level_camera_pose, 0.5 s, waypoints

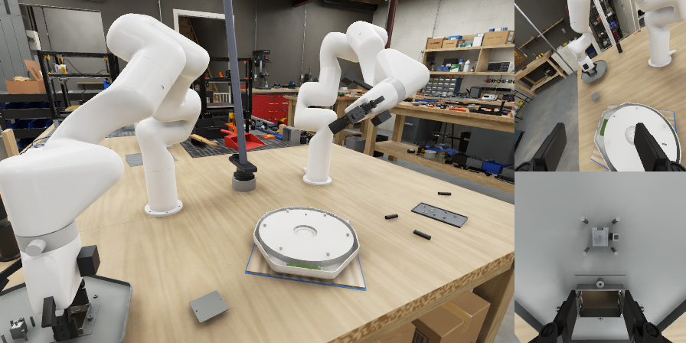R -316 398 367, 0 100 0, -29 0 96, 57. L 223 119 707, -82 42 -39, -19 45 87, 84. Camera 456, 1 34 94, 100 -2 0
R421600342500600500471500596057 L556530427418542461481545587084

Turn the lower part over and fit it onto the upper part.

R448564364537584540480465592047
